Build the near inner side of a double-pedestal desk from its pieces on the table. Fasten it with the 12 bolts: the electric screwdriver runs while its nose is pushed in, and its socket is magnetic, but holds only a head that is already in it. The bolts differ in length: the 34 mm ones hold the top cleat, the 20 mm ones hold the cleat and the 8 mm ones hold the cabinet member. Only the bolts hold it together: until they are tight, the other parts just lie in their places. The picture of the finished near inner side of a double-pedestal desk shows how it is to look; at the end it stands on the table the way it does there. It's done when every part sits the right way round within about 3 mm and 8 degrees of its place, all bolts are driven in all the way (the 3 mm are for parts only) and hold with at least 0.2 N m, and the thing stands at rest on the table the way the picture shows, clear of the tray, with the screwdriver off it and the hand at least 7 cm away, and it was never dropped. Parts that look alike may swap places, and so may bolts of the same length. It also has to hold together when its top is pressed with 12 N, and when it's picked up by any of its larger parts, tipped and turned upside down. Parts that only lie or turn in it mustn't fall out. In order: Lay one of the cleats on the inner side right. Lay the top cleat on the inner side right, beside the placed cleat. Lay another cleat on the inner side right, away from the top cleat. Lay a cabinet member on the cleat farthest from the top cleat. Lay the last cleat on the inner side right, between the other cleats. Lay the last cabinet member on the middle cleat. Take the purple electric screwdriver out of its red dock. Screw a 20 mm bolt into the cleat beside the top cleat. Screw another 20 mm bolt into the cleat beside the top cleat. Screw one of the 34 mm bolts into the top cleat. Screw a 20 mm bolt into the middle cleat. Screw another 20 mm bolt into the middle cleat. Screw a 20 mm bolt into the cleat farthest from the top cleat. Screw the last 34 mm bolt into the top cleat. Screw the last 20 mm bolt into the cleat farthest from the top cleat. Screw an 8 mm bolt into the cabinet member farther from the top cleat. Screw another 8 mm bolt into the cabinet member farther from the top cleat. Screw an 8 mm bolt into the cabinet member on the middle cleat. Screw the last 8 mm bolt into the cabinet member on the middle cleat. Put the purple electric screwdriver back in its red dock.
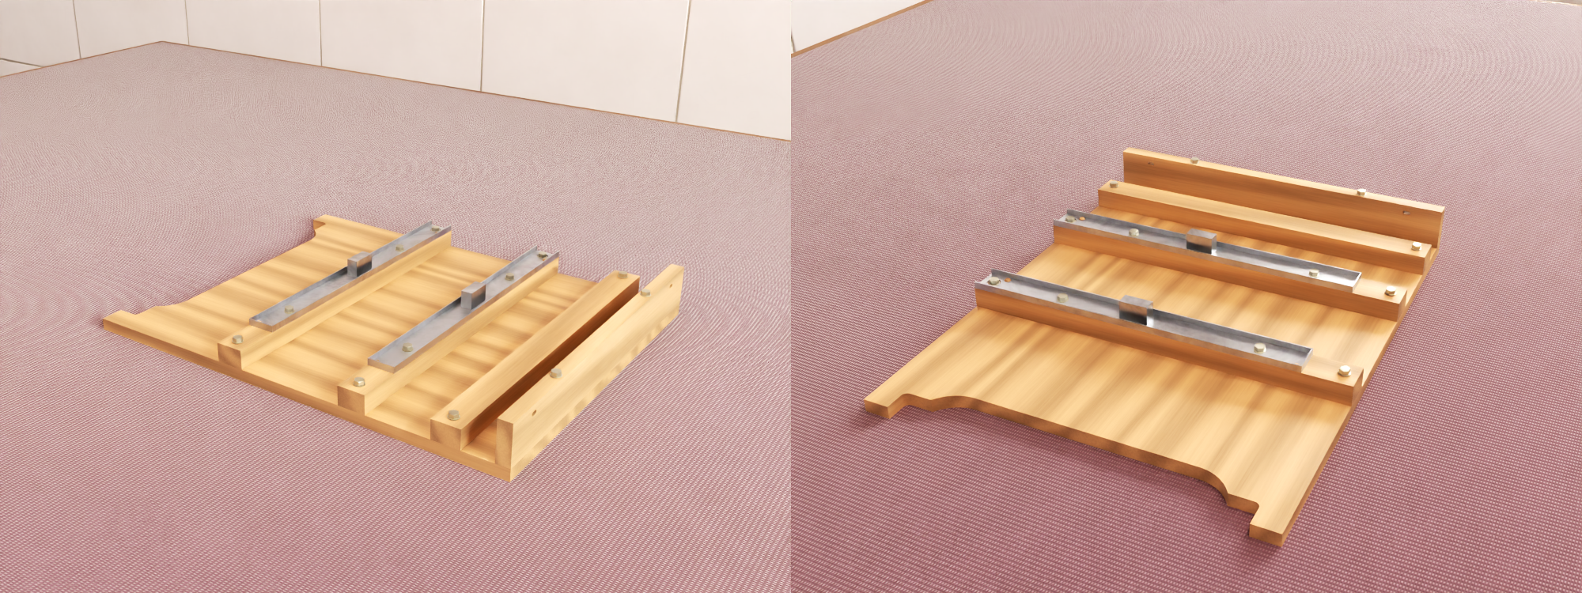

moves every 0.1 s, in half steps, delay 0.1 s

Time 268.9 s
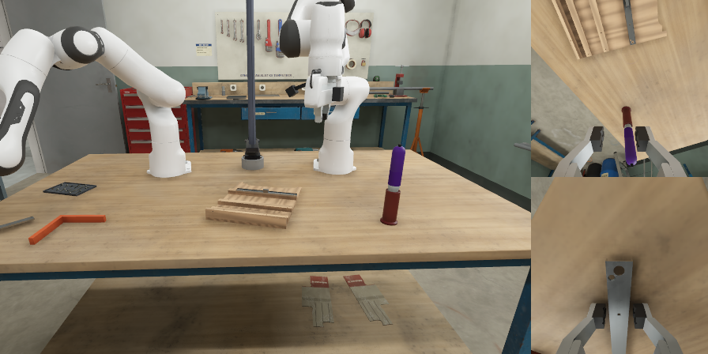C520 R308607424500600500425500566024e353487508 L543537465500600500547500588035e562444576

hold
hold
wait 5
Re486504509
hold
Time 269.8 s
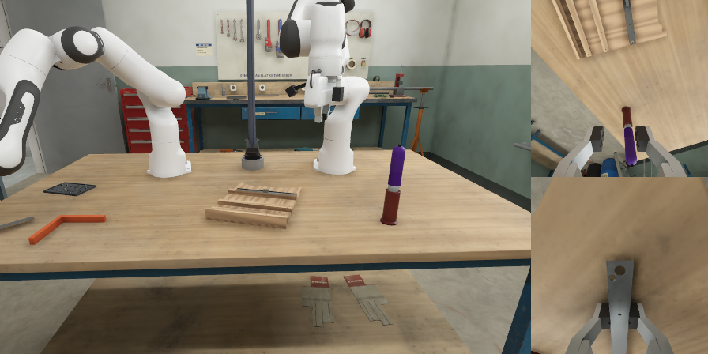C520 R308607424500600500425500566018e353487508 L543537465500600500547500588035e562444576

hold
R502500499500500500500
hold
hold
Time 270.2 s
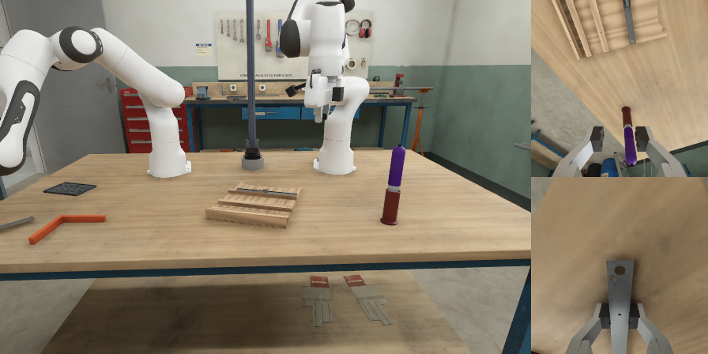C520 R308607424500600500425500566018e351488509 L543537465500600500547500588035e562444576

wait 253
R500496500
R500488500
R502476499
R504464501
